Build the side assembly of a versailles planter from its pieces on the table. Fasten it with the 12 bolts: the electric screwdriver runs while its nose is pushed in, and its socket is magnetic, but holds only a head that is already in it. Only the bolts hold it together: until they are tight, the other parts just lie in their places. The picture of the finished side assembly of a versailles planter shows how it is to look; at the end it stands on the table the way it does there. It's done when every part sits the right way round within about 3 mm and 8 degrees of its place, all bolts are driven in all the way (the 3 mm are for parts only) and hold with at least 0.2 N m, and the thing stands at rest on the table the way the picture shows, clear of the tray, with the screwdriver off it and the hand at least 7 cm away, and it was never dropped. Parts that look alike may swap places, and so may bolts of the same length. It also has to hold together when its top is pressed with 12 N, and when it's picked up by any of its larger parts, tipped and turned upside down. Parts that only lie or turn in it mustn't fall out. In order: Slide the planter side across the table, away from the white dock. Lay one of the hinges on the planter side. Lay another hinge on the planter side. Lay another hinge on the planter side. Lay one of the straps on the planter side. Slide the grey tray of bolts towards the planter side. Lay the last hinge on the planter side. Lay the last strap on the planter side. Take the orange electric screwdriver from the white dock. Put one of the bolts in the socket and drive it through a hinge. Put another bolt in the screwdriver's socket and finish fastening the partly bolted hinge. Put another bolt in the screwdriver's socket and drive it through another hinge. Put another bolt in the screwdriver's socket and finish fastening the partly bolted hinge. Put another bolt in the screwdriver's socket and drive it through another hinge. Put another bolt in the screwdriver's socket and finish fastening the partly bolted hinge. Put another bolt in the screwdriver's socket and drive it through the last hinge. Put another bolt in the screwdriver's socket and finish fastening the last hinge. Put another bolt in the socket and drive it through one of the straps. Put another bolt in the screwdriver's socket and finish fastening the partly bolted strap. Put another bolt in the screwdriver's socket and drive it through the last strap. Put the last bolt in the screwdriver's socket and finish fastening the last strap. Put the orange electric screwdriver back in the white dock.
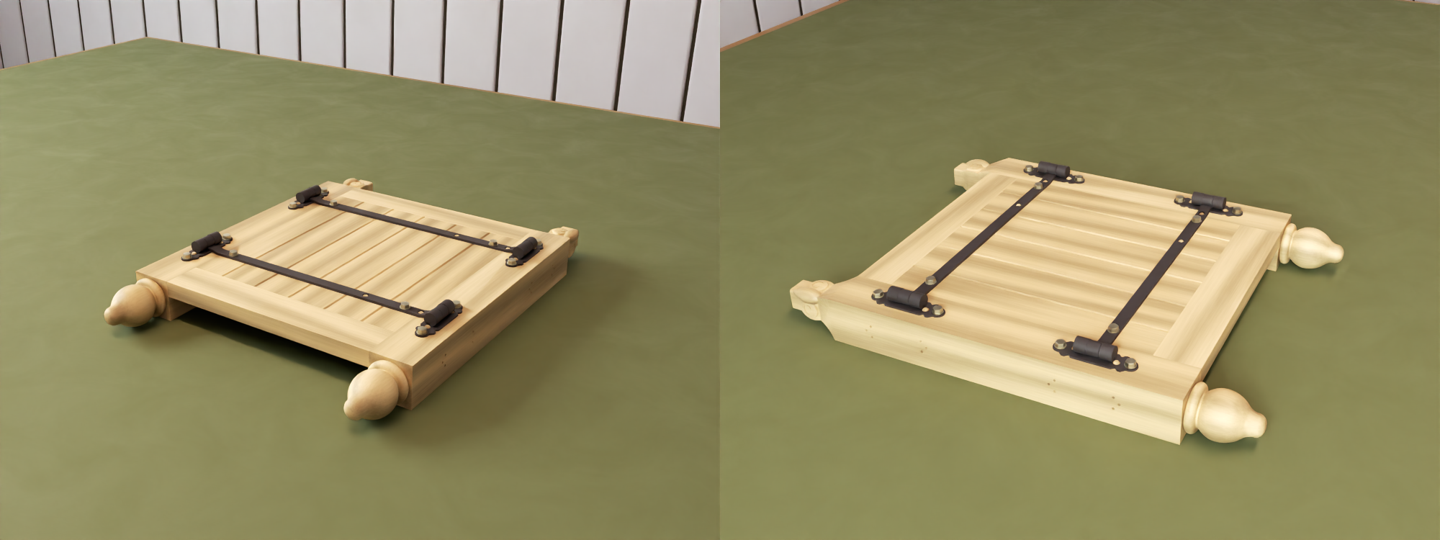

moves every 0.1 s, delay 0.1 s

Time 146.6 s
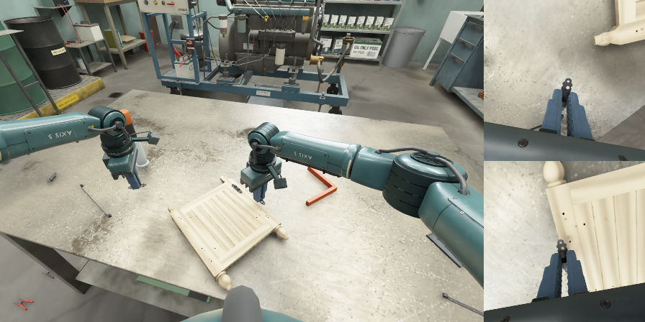C541 R510630358498600501423499437009e566561308 L420621363499600499523500403009e393544297 E500541

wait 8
R500500499
R502502495500499500500
R504504490
R506507484
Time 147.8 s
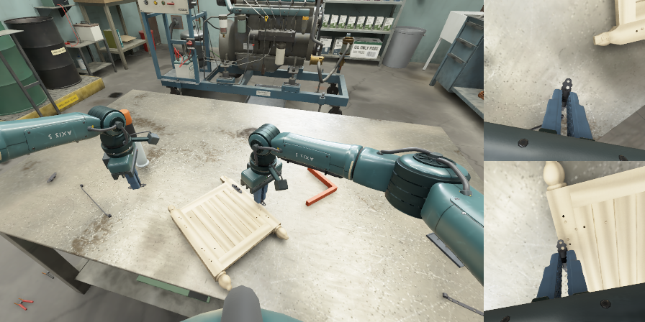C541 R511631356498600501423499436009e567562308 L420621363499600499523500403009e393544297 E500541

R506508481
R505510485
R503510492
R501507497
